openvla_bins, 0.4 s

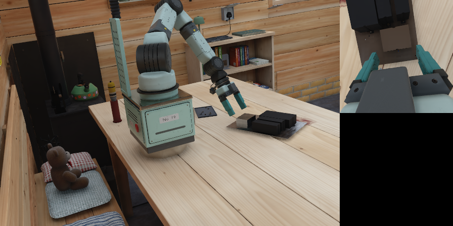R 304 -16 1615, 48 88 -5, -66 32 -68, 88. Camera 622, -11 -94 -33

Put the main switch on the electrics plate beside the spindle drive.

126 126 128 128 128 128 239
